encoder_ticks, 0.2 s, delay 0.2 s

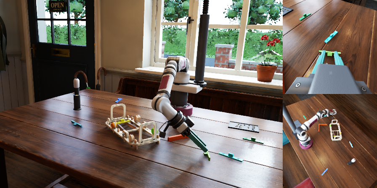R joints -12 77 46 20 91 -149, 464 280 37, -30 67 -68, 91 41 0, 30. Camera 1375 488 471, -85 -46 -24, -49 87 3
1906,2923,2569,2279,3084,357,30

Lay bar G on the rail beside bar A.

1910,2966,2538,2293,3080,340,12
